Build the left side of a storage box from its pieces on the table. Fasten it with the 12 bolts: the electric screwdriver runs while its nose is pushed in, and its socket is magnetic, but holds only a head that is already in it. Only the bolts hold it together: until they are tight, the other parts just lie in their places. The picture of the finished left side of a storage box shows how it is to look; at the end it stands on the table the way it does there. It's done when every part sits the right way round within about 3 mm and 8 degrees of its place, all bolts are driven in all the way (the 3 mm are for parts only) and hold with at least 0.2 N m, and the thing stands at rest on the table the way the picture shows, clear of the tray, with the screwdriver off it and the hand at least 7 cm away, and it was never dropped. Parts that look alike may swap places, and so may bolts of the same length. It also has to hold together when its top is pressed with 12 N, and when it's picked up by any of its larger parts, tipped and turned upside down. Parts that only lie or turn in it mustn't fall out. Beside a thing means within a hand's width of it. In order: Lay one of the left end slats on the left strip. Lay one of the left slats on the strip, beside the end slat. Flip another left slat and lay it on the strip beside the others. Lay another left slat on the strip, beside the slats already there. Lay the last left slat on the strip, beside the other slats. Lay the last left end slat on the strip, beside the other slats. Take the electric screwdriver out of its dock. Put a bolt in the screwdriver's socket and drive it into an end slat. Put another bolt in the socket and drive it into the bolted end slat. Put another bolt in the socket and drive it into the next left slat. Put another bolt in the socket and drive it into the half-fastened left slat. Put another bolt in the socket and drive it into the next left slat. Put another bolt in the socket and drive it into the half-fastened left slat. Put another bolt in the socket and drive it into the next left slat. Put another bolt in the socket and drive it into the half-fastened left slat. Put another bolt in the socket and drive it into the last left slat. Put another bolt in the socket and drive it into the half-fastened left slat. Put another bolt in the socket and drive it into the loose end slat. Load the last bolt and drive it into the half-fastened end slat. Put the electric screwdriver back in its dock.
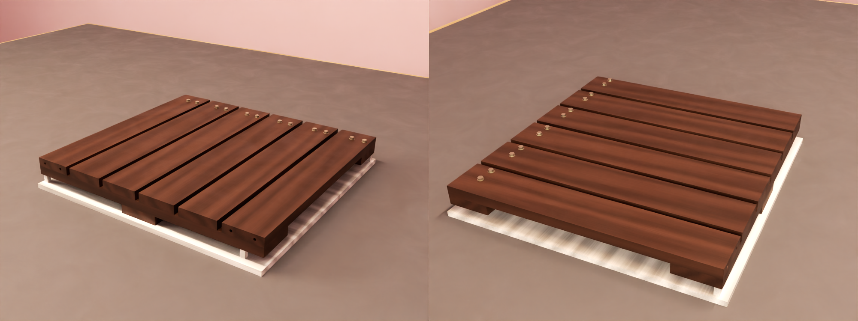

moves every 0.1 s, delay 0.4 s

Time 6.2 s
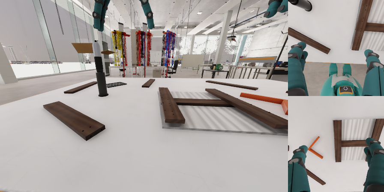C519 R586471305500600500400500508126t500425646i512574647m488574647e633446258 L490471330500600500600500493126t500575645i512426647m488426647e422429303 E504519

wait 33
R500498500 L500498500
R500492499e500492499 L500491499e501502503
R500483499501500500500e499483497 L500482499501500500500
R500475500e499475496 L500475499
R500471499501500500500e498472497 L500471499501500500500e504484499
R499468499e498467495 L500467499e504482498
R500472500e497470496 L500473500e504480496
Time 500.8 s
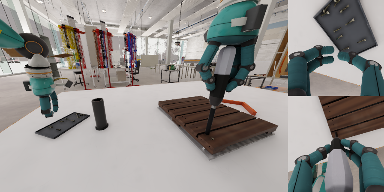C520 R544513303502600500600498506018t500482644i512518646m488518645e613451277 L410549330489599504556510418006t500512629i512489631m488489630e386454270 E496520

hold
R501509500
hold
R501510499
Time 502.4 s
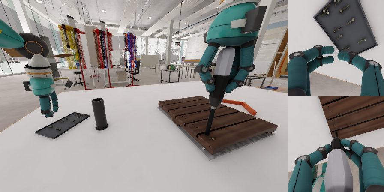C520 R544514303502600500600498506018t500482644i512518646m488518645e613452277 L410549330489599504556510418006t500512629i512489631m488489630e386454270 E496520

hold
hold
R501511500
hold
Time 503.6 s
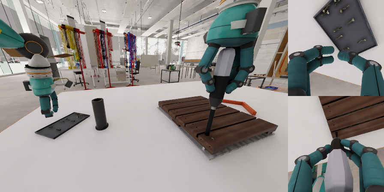C520 R544514303502600500600498506018t500483644i512518646m488518645e613452277 L410549330489599504556510418006t500512629i512489631m488489630e386454270 E496520

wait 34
L501501501
R501509499 L502503501
R501506500 L503507502
R501502500 L504511503
R501495500t500528486i500478491m500478491 L504514503500499500500
R501488499t500528485i500477491m500477491 L504515503
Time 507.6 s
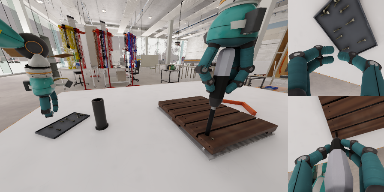C520 R544514303502600500600498506018t500483644i512518646m488518645e613452277 L410549330489599504556510418006t500512629i512489631m488489630e386454270 E496520

R501484499 L503515503500499500500
R500480500 L502513502
R500483500i500477490 L501511500
R501488500m500477490e499492498 L499509500
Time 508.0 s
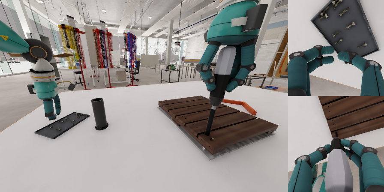C520 R544513303502600500600498506018t500482644i512518646m488518646e613451277 L412553331488599504556510418006t500512629i512489631m488489630e387457272 E496520

R500493500 L499506500
L500504500
L500504499
hold
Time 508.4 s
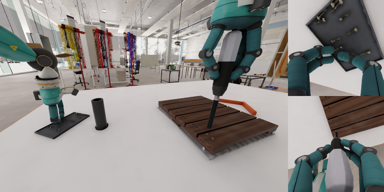C520 R545506302502600500600498506018t500482644i512518646m488518646e613449276 L413558331488599504557510418006t500512629i512489631m488489630e389460274 E496520

Lm500500501
hold
Lm500500502
hold
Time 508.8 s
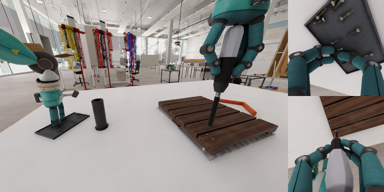C520 R545504302502600499600498506018t500482644i512518646m488518646e613447275 L412560332488599504557510418006t500512629i512489631m488489629e389461274 E496520

Lt500501501
Lm500500502
Lt500495500i500505500m500504501
hold
Li500505500m500504501
R500499500 Lt500497500i500504500m500504501
Lt500499499i500502499m500501500
Lt500495496i500505497m500504498
L500502499t500491494i500508495m500507497
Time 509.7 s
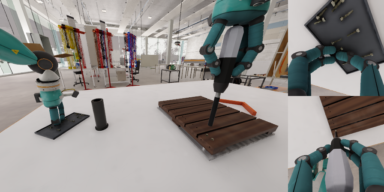C520 R545505302502600499600498506018t500482644i512518646m488518646e613448275 L412560332488599504557510418000t500508629i512492631m488492630e389461274 E496520

L500499499t500491494
L499495499t500494496i500505498m500503499
L499490500t500497498i500503499m500500501
L500487501t500496498i500504499m500501500
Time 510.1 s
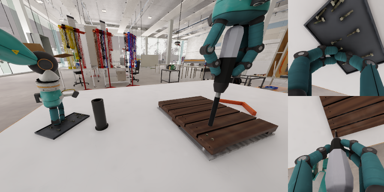C520 R545505302502600499600498506018t500482644i512518646m488518646e613447275 L412560332488599504557510418000t500505628i512496629m488495628e389461274 E496520

L500487501t500495497i500504498m500502499
L500490500i500505498
L500493500m500503498
L500496500t500494496i500505497
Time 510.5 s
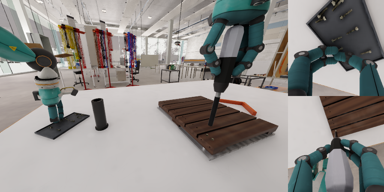C520 R545504302502600499600498506018t500482644i512518646m488518646e613447275 L412557331488599504557510418000t500505628i512496630m488496629e389460273 E496520

hold
Li500506497m500504499
Lt500493495m500504498
hold
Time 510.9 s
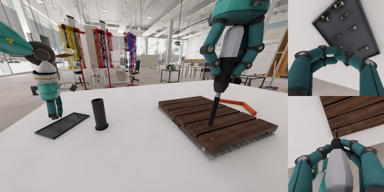C520 R545504302502600499600498506018t500482644i512518646m488518646e613447275 L412553332488599504557510418000t500505629i512496630m488497629e388458272 E496520

Lt500494496m500503498
Lt500493496
Lt500493495m500504498
Lt500494496m500503499
Lt500495496i500505497
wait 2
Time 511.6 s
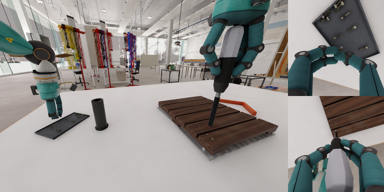C520 R545505302502600499600498506018t500482644i512518646m488518646e613447275 L412553332488599504557510418000t500504629i512496630m488497629e388457272 E496520

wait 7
Rt500528486
hold
L501499499
L503496499
L505491498
L510484496
L516477494
L521471492
L524467490
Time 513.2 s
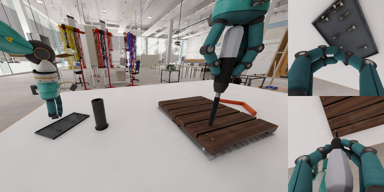C520 R545505302502600499600498506018t500482644i512518646m488518646e613447275 L413552331488599504557510418000t500504629i512496630m488497629e388457272 E496520

L525464490
L525463490e506479498
L526462490
L529463490500499498500
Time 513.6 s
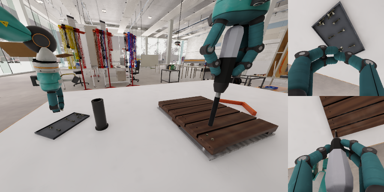C520 R545505302502600499600498506018t500482644i512518646m488518646e613447275 L419543329488599504557510418000t500504629i512496630m488497629e388452271 E496520

L531473487499497493500
L532478486500494488500
R498498499500500503500 L534488483500491482500
R496498499500499507500 L537496482499490477500e486503488
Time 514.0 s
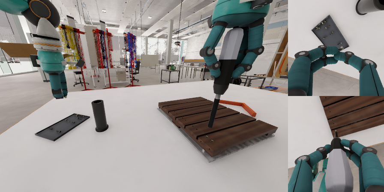C520 R544507307502600500600498507018t500482644i512518646m488518646e613449280 L429529328488599504558510419000t500504629i512496630m488497629e390445272 E496520

R494497499500498512500 L538499482498489474500
R492496499500497518500 L539500481497488473500
R490495498500497522500 L539501481496488473500
R489495497500497525500 L539503481495489474500
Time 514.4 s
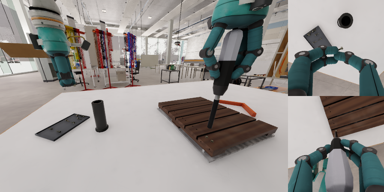C520 R544507307500600499600500507018t500482644i512518646m488518646e613449280 L444520321505600504565500424000t500504629i512496630m488497629e388443270 E496520

R489495497500496526500 L538508481496492478500e493514498
R489495498501496526500e518507474 L538514481497494482500
R489496498501497526500m500476490 L537520482497496489500
R488493498502498524500 L535520485499498494500
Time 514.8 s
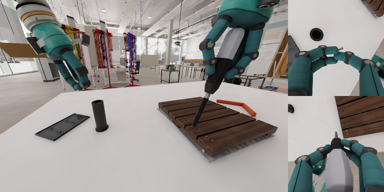C520 R540506306476597499596524511018t500482644i512518646m488518646e620451273 L462519313541591504572470437000t500504629i512496630m488497629e382447265 E496520

R488500498501498519500 L531524487
R488503499500498515500i500476490 L525521490
R489505499500499509500 L518515493
R491505498500500504500m500476489 L511508495
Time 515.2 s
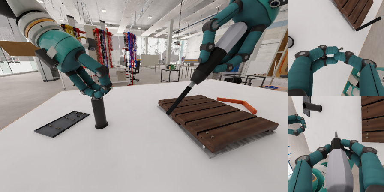C520 R535500304441581497579558516018t500483644i512518646m488518646e629450261 L480520304563578505567449446000t500504629i512497630m488497629e383449266 E496520

R493504498 L504503498e506497504
R495503499 L501501500
R498502500t500527486
hold
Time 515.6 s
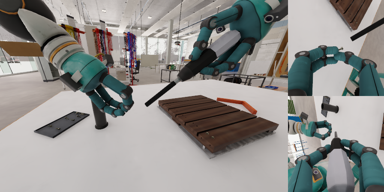C520 R529501300425566497564575518018t500483644i512518646m488518646e630453254 L491529297564577504566448445000t500504629i512497630m488497629e389451273 E496520

hold
hold
hold
R500499500
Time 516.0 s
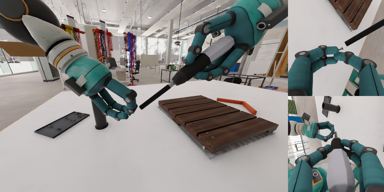C520 R527503300424565497563575518018t500483644i512518646m488518646e630455256 L492530297564577504566448446000t500504629i512497630m488497629e391451274 E496520

hold
hold
Ri500476489
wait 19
Rm500475489
hold
hold
R499499500
R498498499
R497497499501500500500
R496497499
R496497499
R496498499500500499500
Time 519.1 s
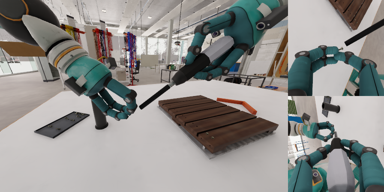C520 R526502300424565497563575518018t500483644i512518646m488518646e629455256 L492530297564577504566448445000t500504629i512497630m488497629e391450274 E496520

R497499499 L500499499
R498500499t500527487
R498500500
R498501500499501500500
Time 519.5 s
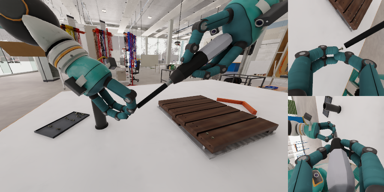C520 R525501299424565498564575518018t500483644i512518646m488518646e629454257 L492530297564577504566448445000t500504629i512497630m488497629e391450274 E496520

R498501500497503500500
R499501500494505500500
R499500500490508500500
R499500500486512500500 Lt500495497
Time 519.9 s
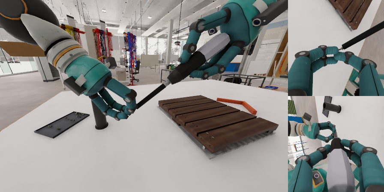C520 R524502299425566498564575518018t500483644i512518646m488518646e629455258 L492530296564577504566448445000t500504629i512497630m488497629e391450274 E496520

R499500500483514499500
R499500500481516499500 Lt500496497i500504498m500502499
R499500500481517499500 Li500503498
R500500499481516499500
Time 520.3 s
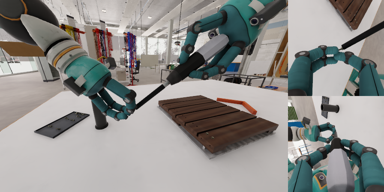C520 R523502299424565497565576503018t500483644i512518646m488518646e628455258 L492530296564577504566448446000t500504629i512497630m488497629e391450274 E496520

R500501499480516500500 Li500504498
R500501500480517500500
R499500501481517499500
R499500501482516499500
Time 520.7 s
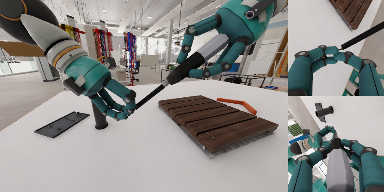C520 R523502299425566497563571467018t500483644i512518646m488518646e628454258 L492530296564577504566448446000t500504629i512496630m488497630e391450274 E496520

R499500501484514500500
R500500500487511500500
R500500500491507500500
R499500500495504500500
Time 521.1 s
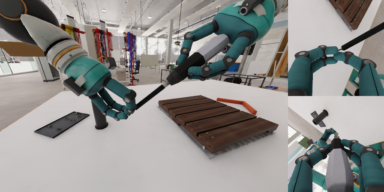C520 R523502299424565497551556434018t500483644i512518646m488518646e628453258 L492530296564577504566448446000t500504629i512496630m488497630e391450274 E496520

L500500500
hold
hold
hold
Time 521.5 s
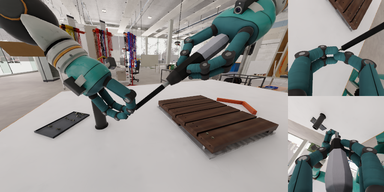C520 R523502299424565496540543419018t500483645i512518646m488518646e628453258 L492530296564577504566448446000t500504629i512496630m488497630e391450274 E496520

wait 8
R500499500
R501499500
R502498500
R503497500501499500500
R504496500505496500500
R504497500510492500500
R503499499518485500500e501497497
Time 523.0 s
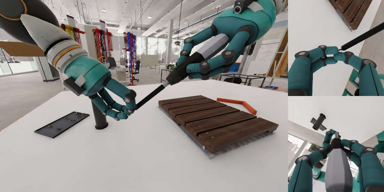C520 R523502299424565496540542418018t500482645i512518646m488518646e628453258 L492530296564576504566448445000t500504629i512496630m488497630e391450274 E496520

R503500499526479501500
R502501499532474501500
R502502499535471500500 L500501500
R502501499533472500500
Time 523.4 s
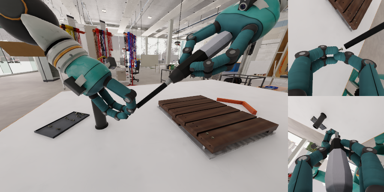C520 R525501299424565497544548424018t500482645i512518646m488518646e628452257 L492530296564576504566448445000t500504629i512497630m488497630e391450274 E496520

R502501499528476500500
R502500500521482500500
R501499500514489500500
R501499500507495500500
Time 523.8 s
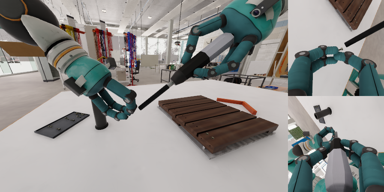C520 R526502299425566498564572473018t500482645i512518646m488518646e629453256 L492530296564577504566448445000t500504629i512497630m488497630e391451274 E496520

R500499500502498500500
hold
hold
hold
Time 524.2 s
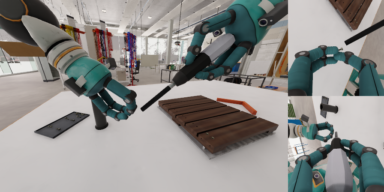C520 R526502299426567499566574515018t500482645i512518646m488518646e630454255 L492530296564577504566448445000t500504629i512497630m488497630e391451274 E496520

hold
hold
hold
hold
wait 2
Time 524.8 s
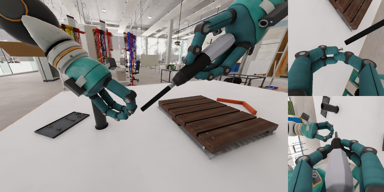C520 R526502299426567499566573518018t500482645i512518646m488518646e630454255 L492530296564577504566448445000t500504629i512497630m488497630e391451274 E496520

hold
Rm500475488
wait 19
R499499499
R498499499501500501500
R497498498501501501500
R497497498501501501500
R496496497501501501500
R496497497
R496498498
R497499499 L500499500
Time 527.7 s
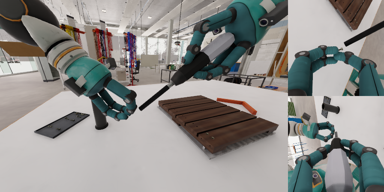C520 R525502298425566500565574518018t500482645i512518646m488518646e630454255 L492530296564577504566448445000t500504629i512497630m488497630e391451274 E496520

R497501499
R498501500500501500500
R499501500499502500500
R499501500496504500500
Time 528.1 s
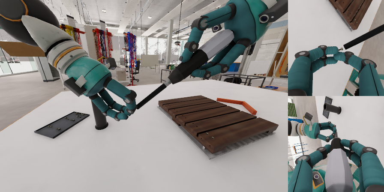C520 R523501297424566501565574518018t500482645i512518646m488518646e630454255 L492530296564577504566448445000t500504629i512497630m488497630e391451274 E496520

R499501500492507501500
R499501500488510501500
R499501501484514500500
R499500501481516500500e498495502
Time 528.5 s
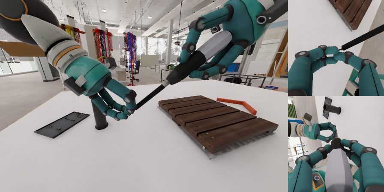C520 R523502297425566502565574516018t500482645i512518646m488518646e629454256 L492530296564577504566448445000t500504629i512496630m488497630e391450274 E496520

R499500501480517501500
R500500501479517501500
R500502500479517500500t500527486
R500499501480517500500
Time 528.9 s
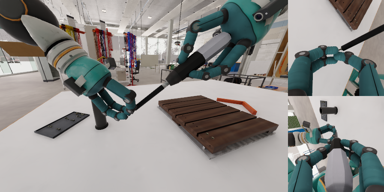C520 R522502298424565502565575489018t500482645i512518646m488518646e629454256 L492530296564577504566448445000t500504629i512496630m488497630e391451274 E496520

R500499500480517500500
R500500500481516501500
R500499500483514501500
R500500500486512500500
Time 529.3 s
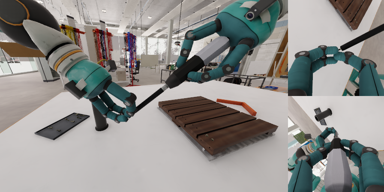C520 R523504298424565501556567451018t500482645i512518646m488518646e629454257 L492532296564577504566448445000t500504629i512496630m488497630e391451274 E496520

R500500500491508500500
R500500500495504500500i500477490m500476489
hold
hold
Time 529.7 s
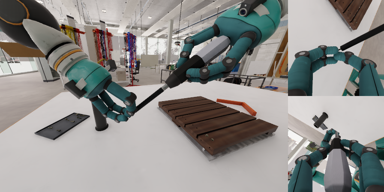C520 R523504298424565501541550424018t500482645i512518646m488518646e629453256 L492531296564577504566448445000t500504629i512496630m488497630e391451274 E496520

hold
hold
hold
hold
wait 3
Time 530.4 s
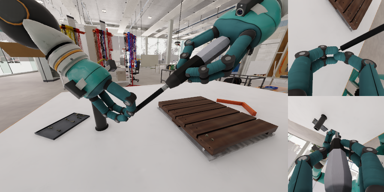C520 R523504298424565501537544418018t500482645i512518646m488518646e628453257 L492531296564577504566448445000t500504629i512496631m488497630e391451274 E496520

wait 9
L500501500t500497498i500503498m500502499
Lt500500499i500500499m500499500
Lt500505500i500496500m500495501
Lt500506500i500494500m500494501
Lt500506501
hold
Lt500503500i500497500m500497500
hold
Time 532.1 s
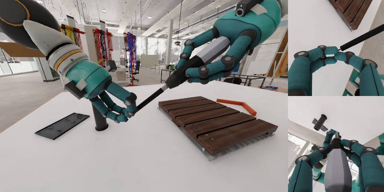C520 R523504298424565501537544418018t500482645i512518646m488518646e628453257 L492532296564577504566448445000t500506629i512495630m488494630e391451274 E496520

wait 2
Lt500501500i500498500m500499500
R501499499 Lm500499500
R503497499 L500498500t500501500i500499500
R506494500501499499500 L498496500
R509493502503497496500 L494492501
R512492504507493491500 L488489503
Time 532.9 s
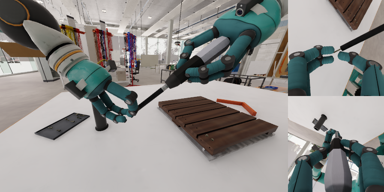C520 R523504298424565501537544418018t500482645i512518646m488518646e628453257 L492532296564577504566448445007t500512629i512489630m488488631e391451274 E496520

R514493506512487486500 L482486506
R515494509515481480500 L476483511
R514496511516477476500 L471482516499499500500
R514496512516474474500 L467482518496496501500
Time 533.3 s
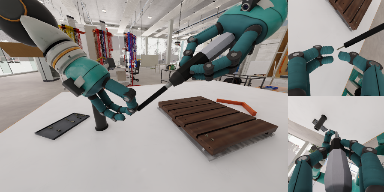C520 R525502298426567501540545420018t500482645i512518646m488518646e629452255 L491530297564577504566448445009t500513629i512487630m488488631e390451272 E496520

R515496512514472473500 L468483518492490503500
R515497512512470472500e473491530 L471487516486482505500
R514500512508471474500 L475492514481474507500
R511504511505476478500 L478496514477467509500
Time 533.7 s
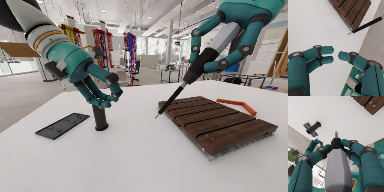C520 R532500302447585499570544444018t500482645i512518646m488518646e625449261 L481523301564577504566448446009t500513629i512487630m488488631e382451265 E496520

R508510507503482484500 L480500513475461510500
R505510504502489490500 L481498514477459511500e513480506
R502510501501494495500 L481498513478458511500i500501500m500501500
R500508501 L482499513480457511500
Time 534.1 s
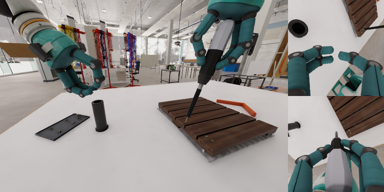C520 R542502309484599500598516488018t500482645i512518646m488518646e618449275 L470520310558582505580445476009t500513629i512487630m488488631e382449261 E496520

R500508500 L481503512482456511500e518483509
Re500502502 L481498514485455512500t500499500
L481498513487455512500e520481507
Re501510505 L479508510487453512500
